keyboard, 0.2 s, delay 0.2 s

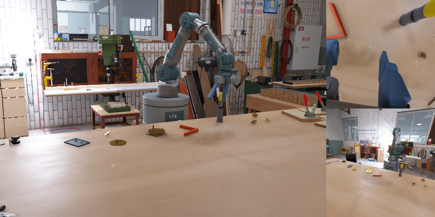R 375 351 1875, 0 100 -1, 91 1 41, 90. Base. Camera 534, 0 22 98, 100 -1 0

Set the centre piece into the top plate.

> f25
